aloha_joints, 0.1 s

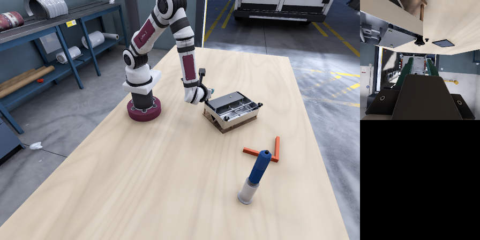R joints 24 40 127 43 83 -9, 302 95 131, 9 90 -43, -99 10 2, 36. Camera 400 -648 591, -23 71 -66, 95 30 0
[0.414, 0.698, 2.216, 0.751, 1.444, -0.161, 0.45]

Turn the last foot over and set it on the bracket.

[0.288, 0.569, 2.287, 0.861, 1.226, 0.001, 0.45]
